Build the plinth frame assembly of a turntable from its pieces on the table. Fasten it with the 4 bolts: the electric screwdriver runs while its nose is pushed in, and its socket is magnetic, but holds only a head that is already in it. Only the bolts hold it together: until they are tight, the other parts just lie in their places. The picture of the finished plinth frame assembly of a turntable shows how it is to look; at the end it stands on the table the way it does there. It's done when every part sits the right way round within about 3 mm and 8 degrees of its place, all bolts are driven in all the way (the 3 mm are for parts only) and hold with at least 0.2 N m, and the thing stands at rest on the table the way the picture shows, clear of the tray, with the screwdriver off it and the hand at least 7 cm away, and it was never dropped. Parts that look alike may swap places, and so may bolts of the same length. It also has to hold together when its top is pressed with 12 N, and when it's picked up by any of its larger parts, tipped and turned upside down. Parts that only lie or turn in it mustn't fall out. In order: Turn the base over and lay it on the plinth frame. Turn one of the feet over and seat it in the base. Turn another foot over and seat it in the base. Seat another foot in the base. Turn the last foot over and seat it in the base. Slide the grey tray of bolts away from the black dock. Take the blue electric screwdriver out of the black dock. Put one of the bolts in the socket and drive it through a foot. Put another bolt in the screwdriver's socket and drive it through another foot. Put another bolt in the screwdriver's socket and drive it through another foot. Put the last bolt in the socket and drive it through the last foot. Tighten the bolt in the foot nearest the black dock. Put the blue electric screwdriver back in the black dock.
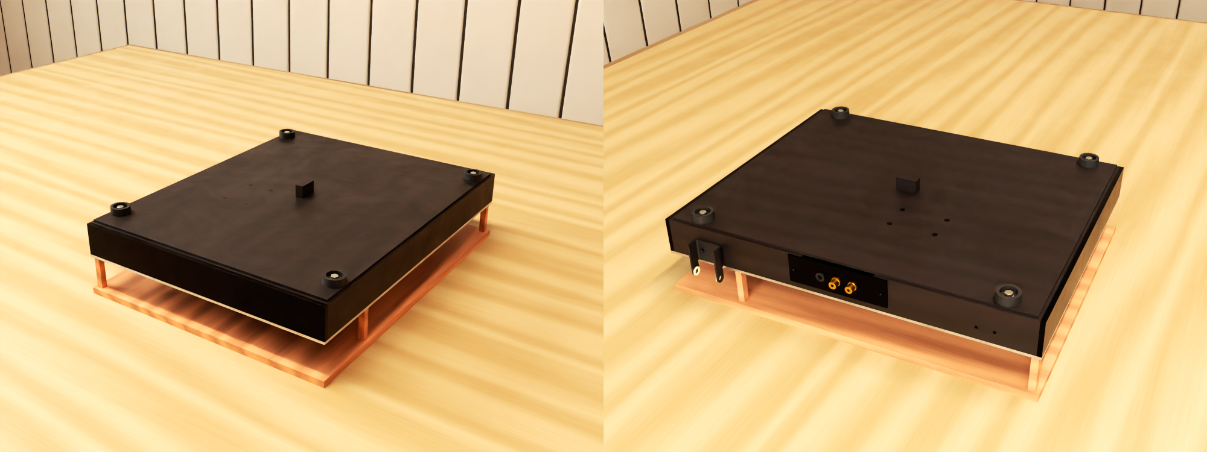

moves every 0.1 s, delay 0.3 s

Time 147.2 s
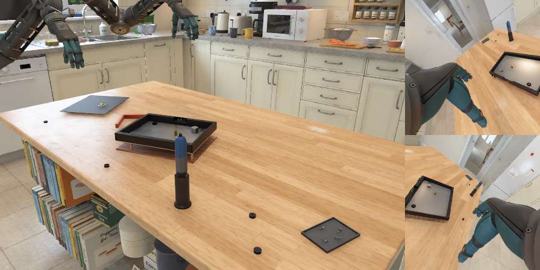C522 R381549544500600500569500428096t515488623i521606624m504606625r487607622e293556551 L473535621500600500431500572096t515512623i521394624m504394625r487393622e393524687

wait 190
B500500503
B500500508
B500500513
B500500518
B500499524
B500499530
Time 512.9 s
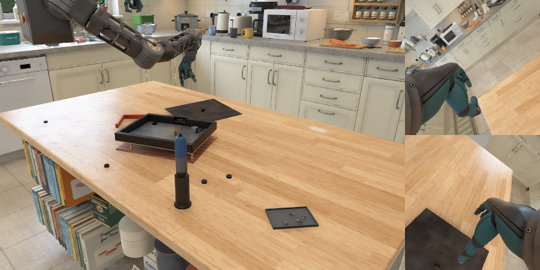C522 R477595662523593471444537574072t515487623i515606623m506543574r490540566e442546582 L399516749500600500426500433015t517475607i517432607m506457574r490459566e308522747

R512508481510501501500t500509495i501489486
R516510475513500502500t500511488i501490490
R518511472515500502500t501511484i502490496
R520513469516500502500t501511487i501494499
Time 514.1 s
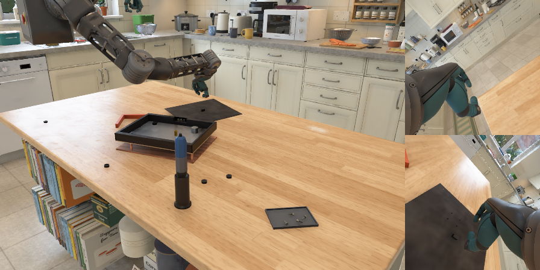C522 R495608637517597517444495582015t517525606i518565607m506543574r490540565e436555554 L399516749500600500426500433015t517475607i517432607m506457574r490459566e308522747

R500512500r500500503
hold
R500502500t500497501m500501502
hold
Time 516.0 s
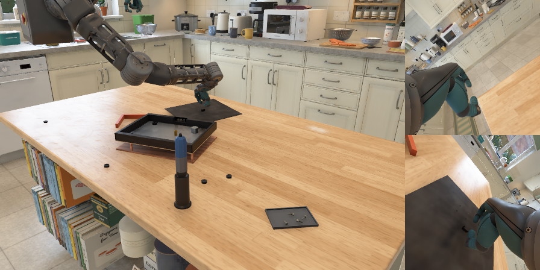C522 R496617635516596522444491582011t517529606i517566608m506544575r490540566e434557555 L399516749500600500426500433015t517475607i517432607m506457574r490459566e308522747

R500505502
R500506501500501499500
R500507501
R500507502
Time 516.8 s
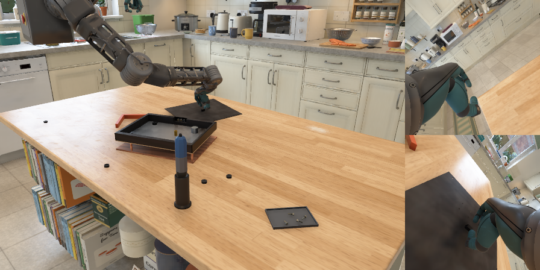C522 R496621635517596522444491583011t517529606i517566608m506544575r490540566e434557557 L399516749500600500426500433015t517475607i517432607m506457574r490459566e308522747

R500504500
R500503501
R500503501
R499503500
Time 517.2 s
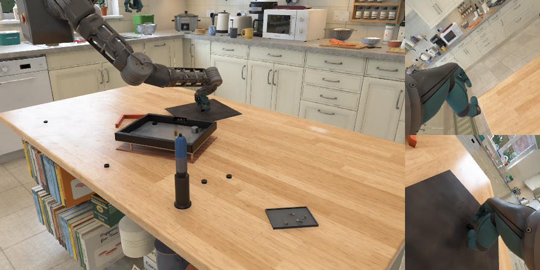C522 R496622636517596522444491583011t517529606i517566608m506544575r490540566e434558558 L399516749500600500426500433015t517475607i517432607m506457574r490459566e308522747

R499503500
R499503500
R500504500
R500503500
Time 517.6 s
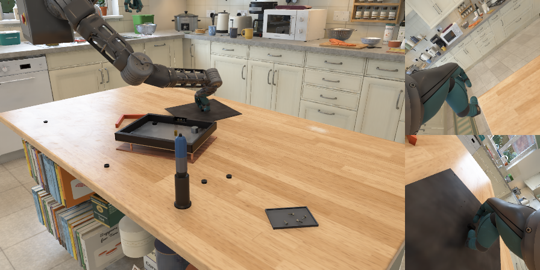C522 R496624636517596522444491583011t517529606i517566608m506544575r490540566e434558559 L399516749500600500426500433015t517475607i517432607m506457574r490459566e308522747

R500503501
R500500500
hold
hold
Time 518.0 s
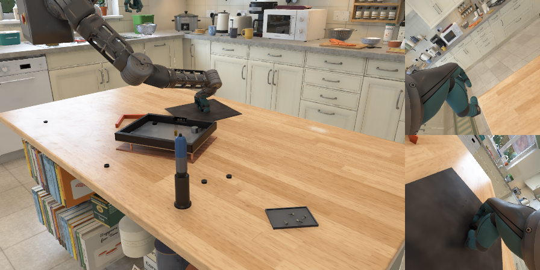C522 R496625636517596522444491583011t517529606i517566608m506544575r490540566e434558559 L399516749500600500426500433015t517475607i517432607m506457574r490459566e308522747

hold
hold
hold
hold
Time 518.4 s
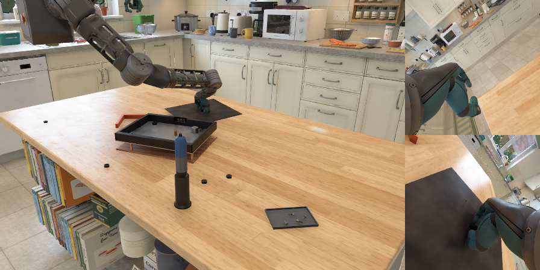C522 R496625636517596522444491583011t517529606i517566608m506544575r490540566e434558559 L399516749500600500426500433015t517475607i517432607m506457574r490459566e308522747

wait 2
Rt500501500
Rt500503499i500497499m500500499r500500499
Rt501505498i501495498m500500497r500500497
Rt501505499i501495498
R500501501i501496499m500500497r500500497
Rt500502500m500500497r500500497
R500502500m500500497r500500497
R500501500t500502500i500498500m500500497r500500497
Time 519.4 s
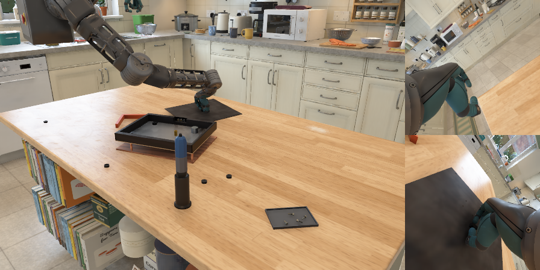C522 R496625636517596522444491583004t518534605i518561606m506544572r490540563e434558559 L399516749500600500426500433015t517475607i517432607m506457574r490459566e308522747

Rt500503499i500497500m500500497r500501497
R499502500t500503499m500500497
Rt500503499i500497500m500500497r500501498
Rt500502500i500498500m500500497r500501498
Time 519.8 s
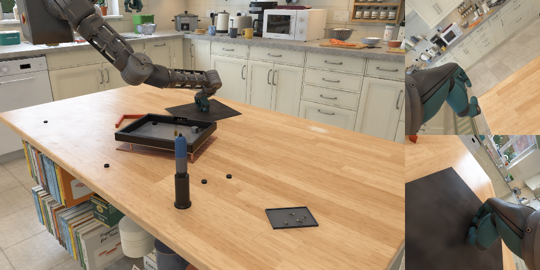C522 R496626636517596522444491583001t518536605i519559606m506544568r490540559e434558560 L399516749500600500426500433015t517475607i517432607m506457574r490459566e308522747

Rt500502500m500501498r500501499
Rt500503499r500501499
Rt500504499i500497500m500501499
hold
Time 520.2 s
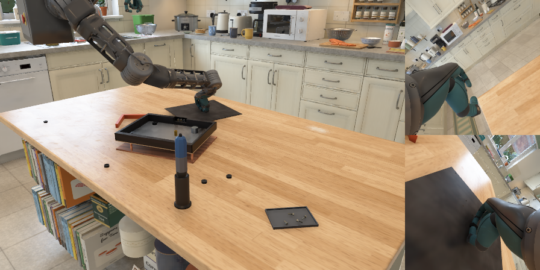C522 R496626636517596522444491583000t518537605i519557606m506544564r490542556e434558560 L399516749500600500426500433015t517475607i517432607m506457574r490459566e308522747

Rr500501500
hold
Ri501496499
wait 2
Rt500505498e494506508
hold
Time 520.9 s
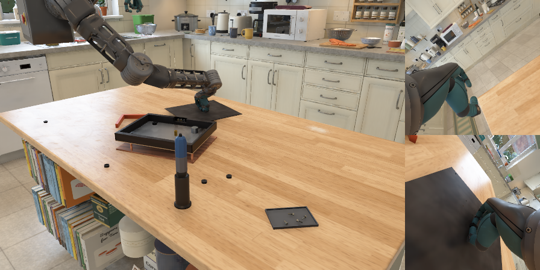C522 R496625636517596522444491583000t518537605i519557607m506545563r490543556e434558560 L399516749500600500426500433015t517475607i517432607m506457574r490459566e308522747

hold
Rt501505498
hold
R499502500499500500500
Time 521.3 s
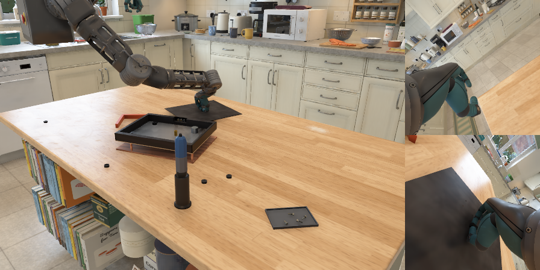C522 R496625636517596522444491583000t518537605i519556607m506545563r490543556e432559561 L399516749500600500426500433015t517475607i517432607m506457574r490459566e308522747

R499501500
R499500500
R500497499
R500493499
R500488500i500495498
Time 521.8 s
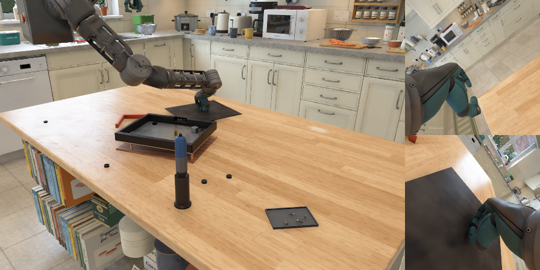C522 R496625636517596522444491583000t518537605i519556607m506545563r490543556e432559562 L399516749500600500426500433015t517475607i517432607m506457574r490459566e308522747

R501482500 L500500500
R501477500499500499500
R501470500498500499500i501495497
R500466500498500499500
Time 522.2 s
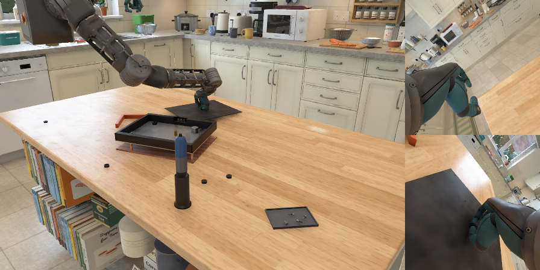C522 R496623636517596521444492583000t518538606i519557607m506545563r490543556e432559560 L399516749500600500426500433015t517475607i517432607m506457574r490459566e308522747

R501464500498500498500
R501464500497500498500
R500464502497500498500
R499467502498500499500
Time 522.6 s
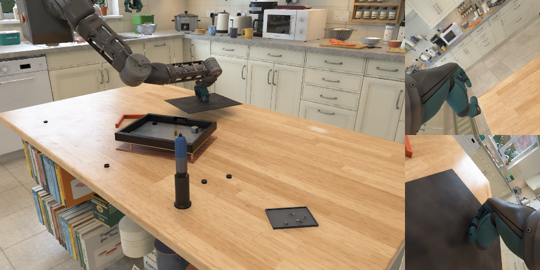C522 R496612636518596519444494583000t518537606i519556608m506545563r490543556e433558556 L399516749500600500426500433015t517475607i517432607m506457574r490459566e308522747

R500476501498500499500
R501485499
hold
hold
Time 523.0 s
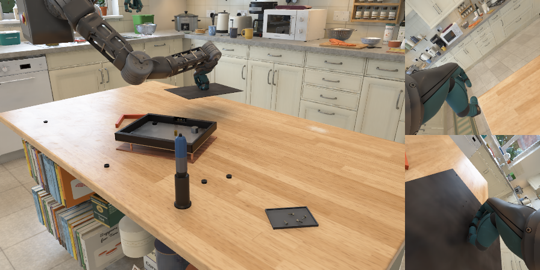C522 R496597637521596516444499583000t518537606i519556608m506545563r490543556e435556553 L399516749500600500426500433015t517475607i517432607m506457574r490459566e308522747

hold
hold
hold
hold
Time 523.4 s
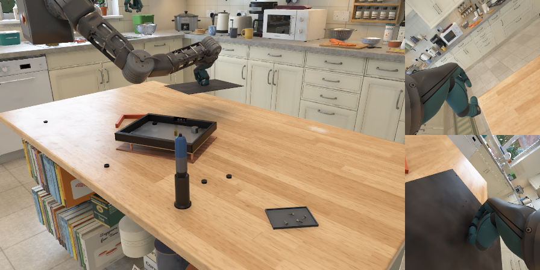C522 R496594636522597514444500583000t518537606i519556608m506545563r490543556e436555553 L399516749500600500426500433015t517475607i517432607m506457574r490459566e308522747

hold
hold
Rt500505498
hold
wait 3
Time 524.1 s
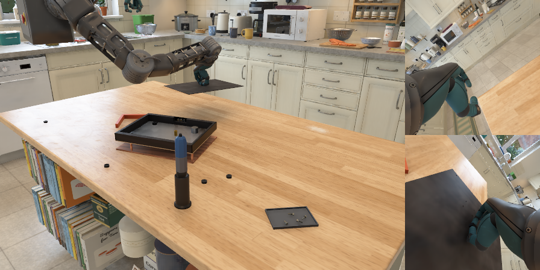C522 R496594636522597515444500583000t518537606i519556608m506545563r490543556e436555553 L399516749500600500426500433015t517475607i517432607m506457574r490459566e308522747

hold
hold
hold
hold
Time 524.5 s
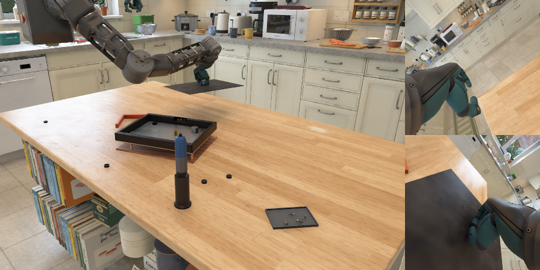C522 R496594636522597515444500583000t518537606i519556608m506545563r490543556e436555553 L399516749500600500426500433015t517475607i517432607m506457574r490459566e308522747

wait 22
Ri501495496
hold
hold
hold
hold
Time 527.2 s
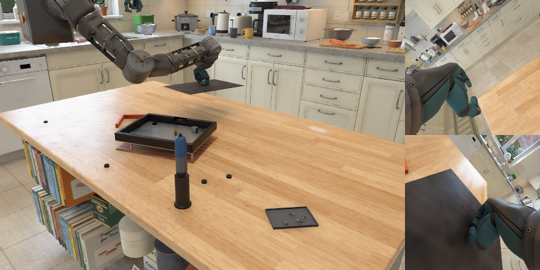C522 R496594636522597515444500583000t518537606i519556607m506545563r490543556e436555553 L399516749500600500426500433015t517475607i517432607m506457574r490459566e308522747

hold
hold
hold
hold
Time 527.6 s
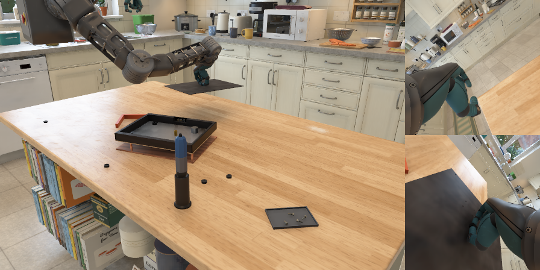C522 R496594636522597515444500583000t518537606i519557607m506545563r490543556e436555553 L399516749500600500426500433015t517475607i517432607m506457574r490459566e308522747

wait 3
Ri501495497
hold
R500499498
R502500494500501500500
R505501487500503500500
R508501478500506500500
R510501469500508500500
R511502460501510500500
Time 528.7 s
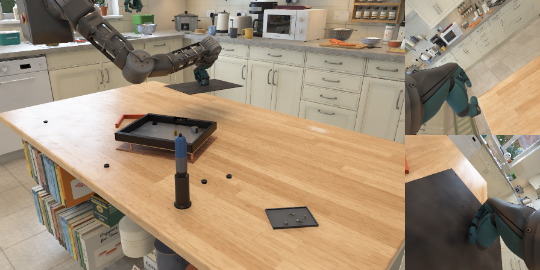C522 R497594635522597515445500583000t518537606i519557607m506545563r490543556e436555552 L399516749500600500426500433015t517475607i517432607m506457574r490459566e308522747

R511503456501511500500
R510503454501511500500
R510502456500511500500
R508503457500511500500
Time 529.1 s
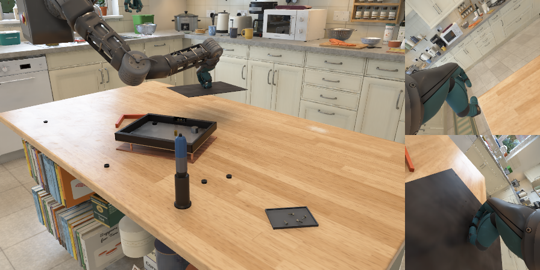C522 R500594626523597513452500588000t518537606i519557607m506545563r490543556e434555544 L399516749500600500426500433015t517475607i517432607m506457574r490459566e308522747

R506503457500512499500
R501503455501512499500
R497502454501512500500
R494503454500513500500
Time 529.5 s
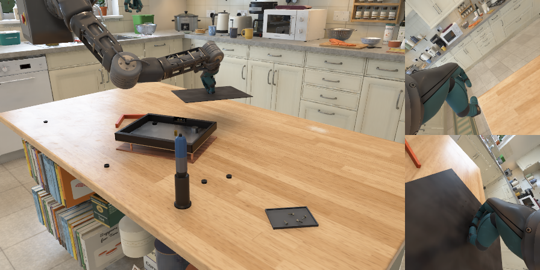C522 R505595605525596510468499595000t518537606i519557607m506545563r490543556e429554532 L399516749500600500426500433015t517475607i517432607m506457574r490459566e308522747

R490503455500513500500
R484503456501513500500
R480502456501512500500
R479502458500512500500e460501479
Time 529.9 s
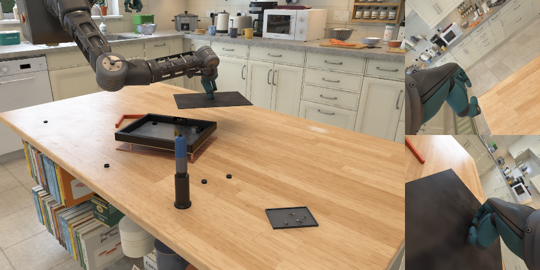C522 R504596589527596507483498599000t518537606i519557607m506545563r490543556e419552519 L399516749500600500426500433015t517475607i517432607m506457574r490459566e308522747

R478502461500512500500
R475504463500512500500
R472504465500512500500
R471504465500511500500
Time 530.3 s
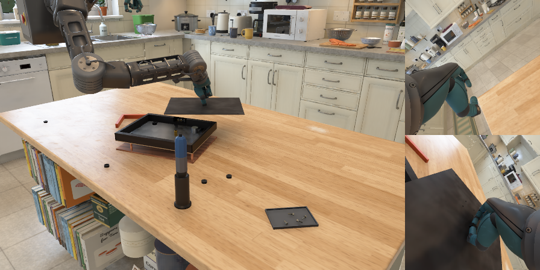C522 R497597569528596502503497600000t518537606i519557607m506545563r490543556e404551508 L399516749500600500426500433015t517475607i517432607m506457574r490459566e308522747

R471503467501511500500
R472504469501510500500
R474506473500509500500
R478508479500507500500
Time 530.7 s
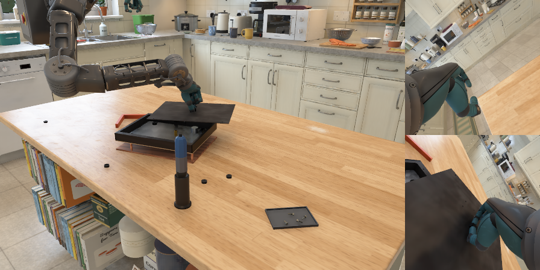C522 R486599554528596498520496598000t518537606i519557607m506545563r490543556e386552503 L399516749500600500426500433015t517475607i517432607m506457574r490459566e308522747

R484509485500505500500
R490509492
R496506496500501501500
R499503499
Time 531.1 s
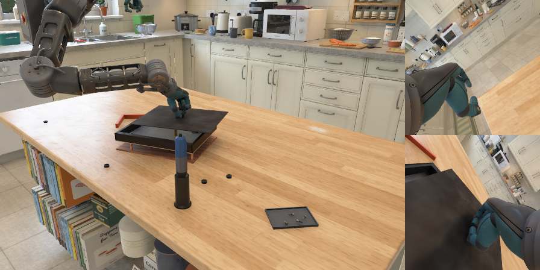C522 R475601542528596495532495595000t518538606i519556607m506545563r490543556e370553503 L399516749500600500426500433015t517475607i517432607m506457574r490459566e308522747

hold
hold
hold
hold
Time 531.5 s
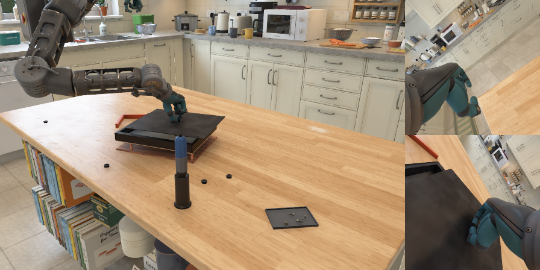C522 R473604540528596495534495594000t518538606i519556607m506545563r490543556e366553504 L399516749500600500426500433015t517475607i517432607m506457574r490459566e308522747

hold
Rt501505498
hold
hold
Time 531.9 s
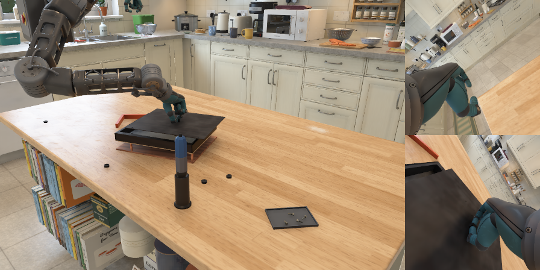C522 R473604540527596495534496594000t518538606i519556607m506545563r490543556e367553504 L399516749500600500426500433015t517475607i517432607m506457574r490459566e308522747

hold
hold
hold
hold
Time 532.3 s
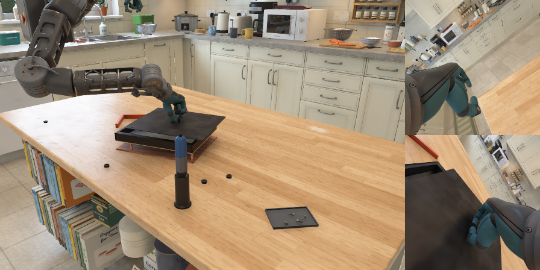C522 R473604540527596495534496594000t518538606i519557607m506545563r490543556e367553504 L399516749500600500426500433015t517475607i517432607m506457574r490459566e308522747

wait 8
R499500500
R496500502500501499500
R493501505
R488503507
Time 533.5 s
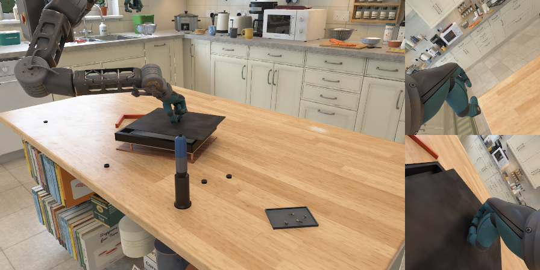C522 R473604540527596495534496594000t518538606i519557607m506545563r490543556e367553504 L399516749500600500426500433015t517475607i517432607m506457574r490459566e308522747

R486504507501501500500
R485504507501501499500
R485504508501501499500
R487504507
